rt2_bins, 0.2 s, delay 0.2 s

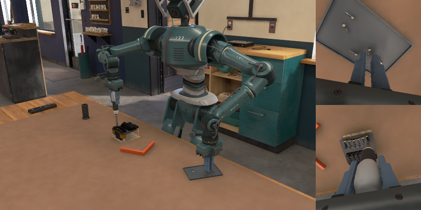R 411 -127 207, 0 0 -100, 2 -100 0, 34. L 322 456 28, 0 -1 -100, -100 5 0, 11. Base. Camera 1211 1233 722, -59 -74 -33, -77 63 -3

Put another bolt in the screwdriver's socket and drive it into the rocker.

0 128 128 128 128 128 128 254 128 127 124 128 128 133 233 128 128 128
